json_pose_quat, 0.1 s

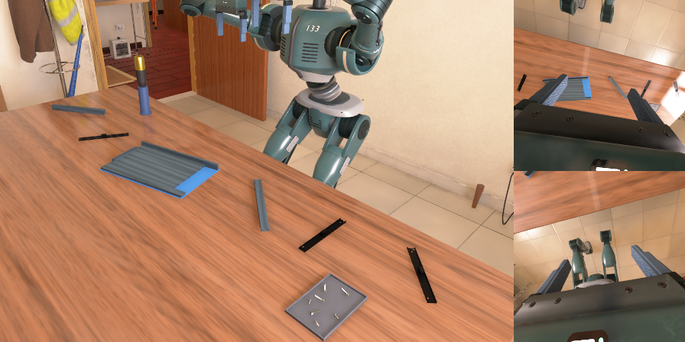R 328 -127 339, 0 0 -100, -1 -100 0, 110. L 416 146 420, 0 0 -100, 0 100 0, 110. Base. Camera 1281 1004 647, -60 -62 -50, -73 69 2
{"right": {"position": [0.328, -0.127, 0.339], "rotation": [0.001, 1.000, -0.003, -0.001], "gripper": 0.110}, "left": {"position": [0.416, 0.146, 0.420], "rotation": [0.000, -0.001, 1.000, -0.001], "gripper": 0.110}, "base": [0.000, 0.000, 0.000]}

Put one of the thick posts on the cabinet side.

{"right": {"position": [0.328, -0.128, 0.338]}, "left": {"position": [0.417, 0.146, 0.420]}, "base": [0.013, -0.010, 0.000]}
